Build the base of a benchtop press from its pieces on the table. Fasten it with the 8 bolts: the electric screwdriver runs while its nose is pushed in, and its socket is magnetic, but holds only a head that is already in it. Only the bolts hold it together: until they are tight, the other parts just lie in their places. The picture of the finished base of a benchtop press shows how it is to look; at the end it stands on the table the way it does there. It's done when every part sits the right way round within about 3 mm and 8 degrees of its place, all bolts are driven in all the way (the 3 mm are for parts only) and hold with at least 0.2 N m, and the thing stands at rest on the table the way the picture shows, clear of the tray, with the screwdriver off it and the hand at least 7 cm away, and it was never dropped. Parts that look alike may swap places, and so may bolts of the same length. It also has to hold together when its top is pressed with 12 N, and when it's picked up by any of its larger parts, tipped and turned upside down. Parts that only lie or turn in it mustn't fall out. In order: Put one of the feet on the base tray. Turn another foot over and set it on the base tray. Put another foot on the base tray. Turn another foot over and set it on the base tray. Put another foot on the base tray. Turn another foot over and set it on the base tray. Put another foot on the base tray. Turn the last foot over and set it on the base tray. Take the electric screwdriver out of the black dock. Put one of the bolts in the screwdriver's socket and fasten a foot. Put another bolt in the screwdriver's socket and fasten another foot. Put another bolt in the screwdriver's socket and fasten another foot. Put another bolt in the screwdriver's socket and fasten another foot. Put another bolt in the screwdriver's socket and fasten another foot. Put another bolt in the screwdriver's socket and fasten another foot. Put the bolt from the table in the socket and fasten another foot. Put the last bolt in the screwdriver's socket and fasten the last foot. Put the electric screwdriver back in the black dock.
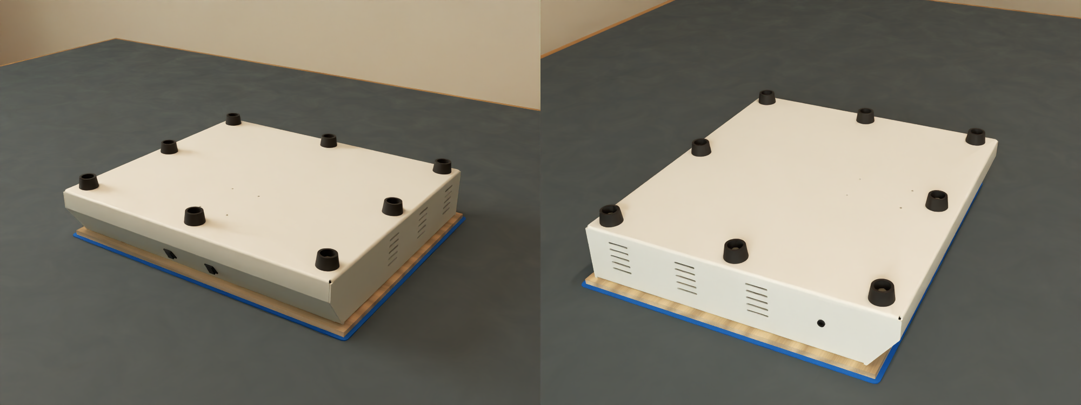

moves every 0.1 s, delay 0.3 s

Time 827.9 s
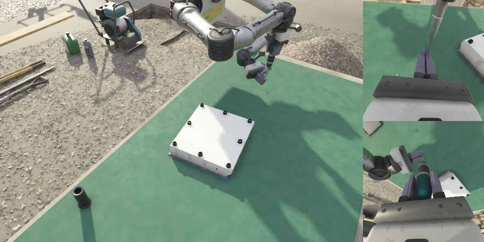C544 R607650513501600500542500409031e538616470 L607692513548529417414499449001e639639597

R500500500500519499500
R501500500500519499500
R501500500500519500500
R501500500500511500500
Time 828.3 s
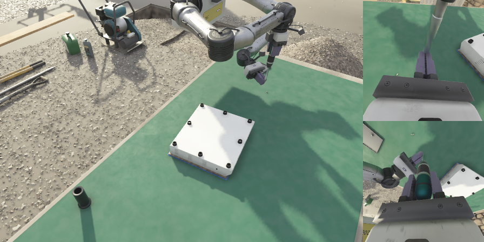C544 R607650513501600499514499401031e538617470 L607692513548529417414499449001e639639597

R500501500500498499500
R500501500500493499500
hold
hold
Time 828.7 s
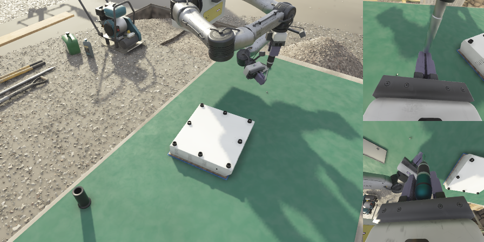C544 R607650513501600499494499400031e539617470 L607692513548529418414499449002e639639597

hold
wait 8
R501500500500501499500
R501501500500504499500
hold
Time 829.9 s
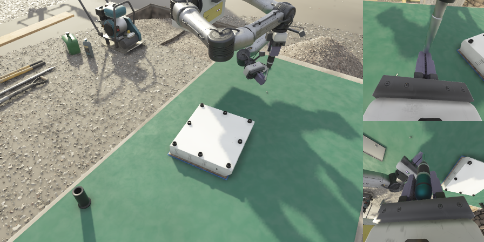C544 R607651513501600499500499400031e539617470 L607692513548529418414499449002e639639597

R501502500500497499500
R500502500500495499500
R500502500500500499500
R501501499501504499500e498498499 L499499500500500500514
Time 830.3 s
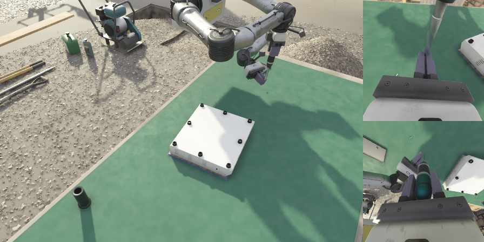C544 R607651513501600499497499400031e539617470 L607692513548529418414499449002e639639597

R501501499 L499499500500500500512
R501501500500501499500
hold
L501499500
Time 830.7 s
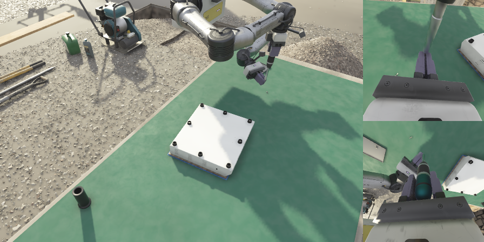C544 R607651513501600499497499400031e539617470 L607693513549530418414499449002e639639597

hold
hold
hold
R500498500 L500500500
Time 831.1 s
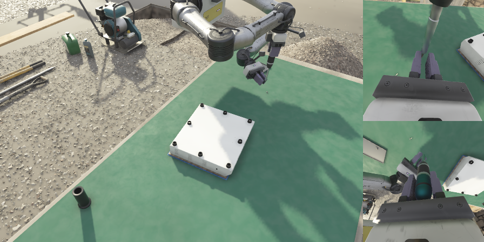C544 R608651513502600499496499400031e538617470 L606692513548530418414499449014e639639597

R500495500
R500490500
R500486500
R500486499
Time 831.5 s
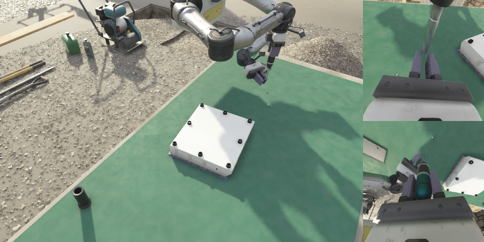C544 R608651513502600499496499400031e538616470 L607692513548529418414499449014e639639597

R500489499
R500492500
R500494500
hold
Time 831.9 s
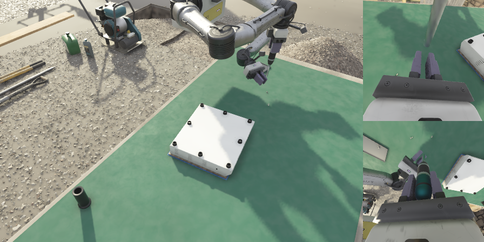C544 R608646513502600499496499400031e539614470 L607692513548529418414499449014e639639597

R500498500
hold
hold
hold
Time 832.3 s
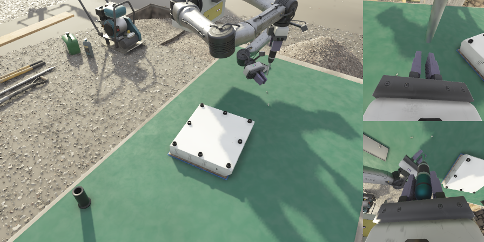C544 R607644513502600499496499400031e539613470 L606692513548529418414499449014e639639597

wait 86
B500500495
B500500482
R500499499 B500500464
B500500449
B500500441
B500500441
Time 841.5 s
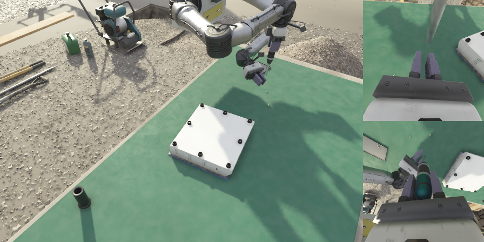C544 R604644510502600499493499400031e536613470 L603692510545529416412500452014e639639594

B500500449
B500500463
B500500481
hold
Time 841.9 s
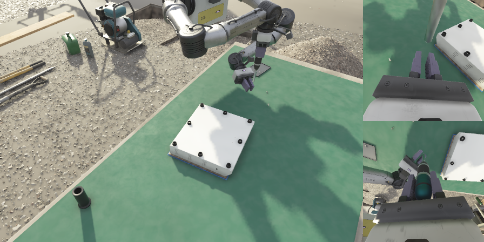C544 R585644498501600499476499403031e512613470 L584692498530529409405499468014e635639575

hold
hold
hold
hold
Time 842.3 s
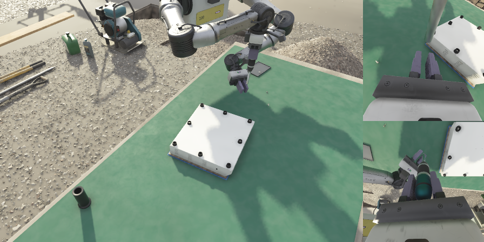C544 R580644495501600499471499404031e502613471 L579692495526529408404499473014e632639568

hold
hold
hold
hold
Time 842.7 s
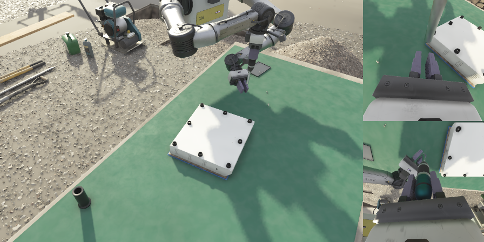C544 R580644495501600499471499404031e502613471 L579692495526529408404499473014e632639568

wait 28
R498499500500501500500 L501500500501500500503
R494499499500503500500 L504502500503499501500
R488499499500505500500 L508504499506497502495
R483500499500507500500 L513506498510495503500
R479500498500508500500 L516507498512495504490
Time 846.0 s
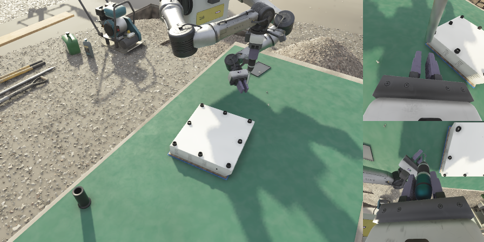C544 R580644495501600499470499405031e502613471 L579692495526530408404500473014e632639568

R475499498500510500500 L519509499514494505500
R471499498500512500500 L519509499515494506485
R469499497501513501500 L519509498515494507500
R468499497501513501500 L519509498515493507500
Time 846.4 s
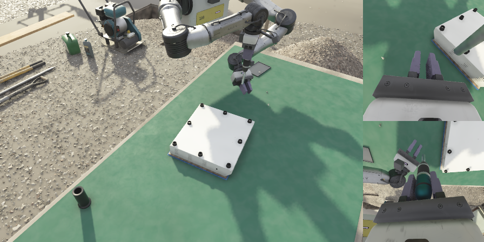C544 R573644494501600498461499408031e495613470 L584695495529543415406499467016e635637569

R468499497500513500500 L519509499515493507500
R468500497500513500500 L519508499515494507500
R470500498500512500500 L519508500514494508500
R474499498500511500500 L518508500514493508500
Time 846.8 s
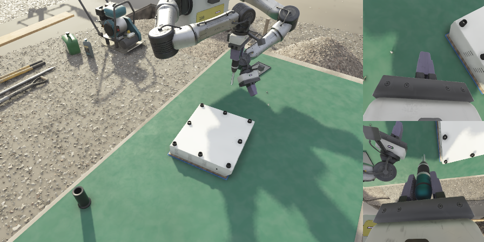C544 R559644493501600499444499417031e482614470 L593699494531564430409498458000e638634571

R479499498500509500500 L518508500514493508500
R483499498500507500500 L518508499514494508500
R487499499500506500500 L518508499514494508500
R492499499 L518507499514494508500
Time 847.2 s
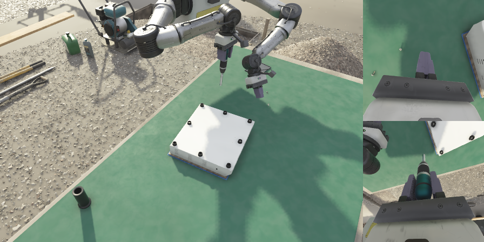C544 R546644492501600498430499429031e468614472 L601703494529581449414497448000e640631572

R497500499500501501500 L518507500514494509500
L518507499514493509500
R500499500 L518508499513493509500
L515506499512494509500
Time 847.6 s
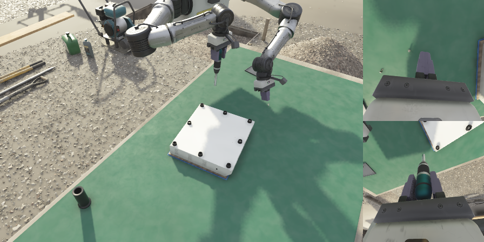C544 R540644491501600498424500435031e462614473 L609706494521593470420499440000e640631572

L513506500511495509500
L511504500508496507500e493504496
L508503500506497505500
L505502499504498503500
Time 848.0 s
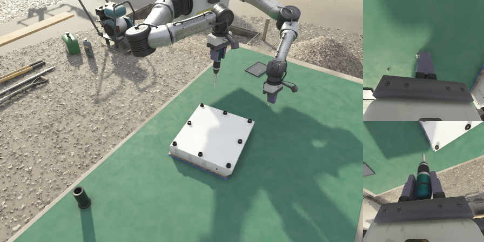C544 R540644491500600498424499436031e462614473 L616710494509599490426500432000e638635571

hold
L501500500
hold
hold
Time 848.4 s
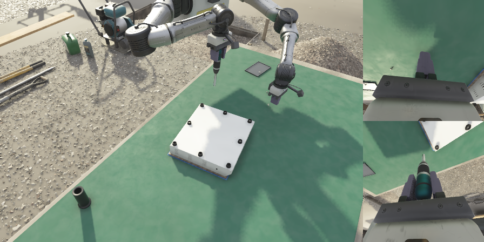C544 R540644491500600498424499435031e462614473 L620711494500600501430501429000e635637569

hold
L500503500
L501509500
L500514500
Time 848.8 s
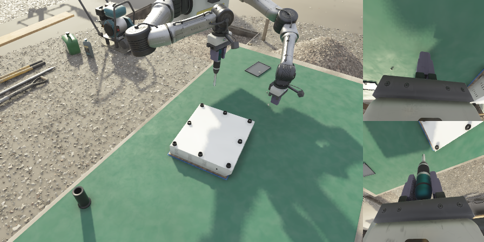C544 R540644491500600498424499435031e462614473 L620711494500600501430501429000e635637569

L498514502
L496511504
L495505505
L495500506
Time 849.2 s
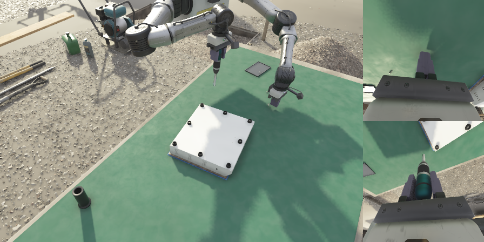C544 R540644491500600498424499435031e462614473 L620716494500600501430501429000e634639569

L495496506
L495491505500500500514
L496483503500500500507
L496480503500500500514e509485502
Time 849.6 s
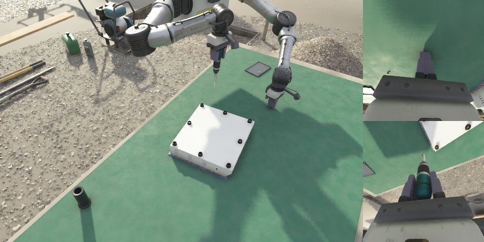C544 R540644491500600498424499435031e462614473 L618717497501600500430501429000e634640570

L494487506
L493495507
L495498505
hold
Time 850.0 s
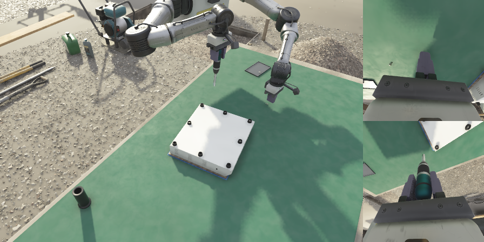C544 R540644491500600498424499435031e462614473 L616711498501600500430501429001e638636572

hold
hold
hold
hold
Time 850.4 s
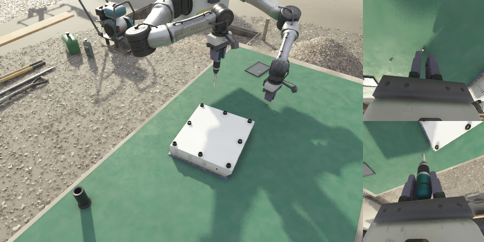C544 R540644491500600498424499435031e462614473 L614710500501600500430501429014e639635573

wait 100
L500502501500500500503
L497506503502499502500
L494511507503499503495
L491515509503499504500
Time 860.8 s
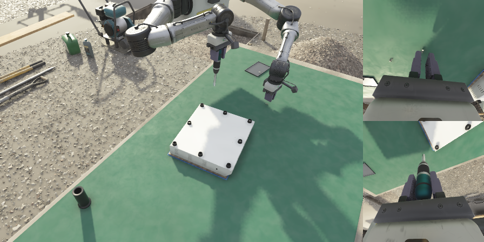C544 R540644491500600498424499435031e462614473 L614710500501600500430501429014e639635573

L491516510504499504500
L495514506
L497512502
L499508500
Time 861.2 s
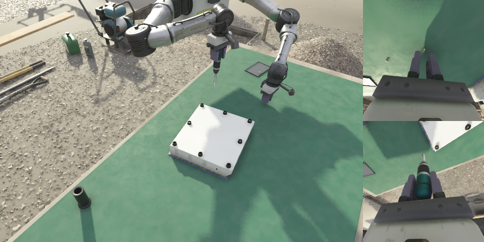C544 R540644491500600498424499435031e462614473 L611715503496600505431500428017e639638573

L500505500
hold
hold
hold
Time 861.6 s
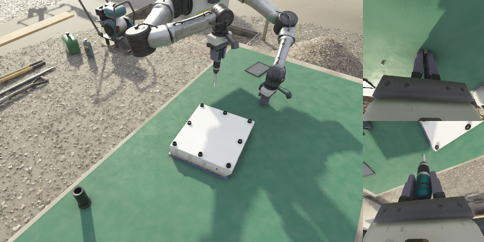C544 R540644491500600498424499435031e462614473 L610719505495600506431501428008e637642573

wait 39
L500503500500500500492
hold
hold
hold
hold
hold
R501499500 L500501500
R502499500500497500500 L500494500
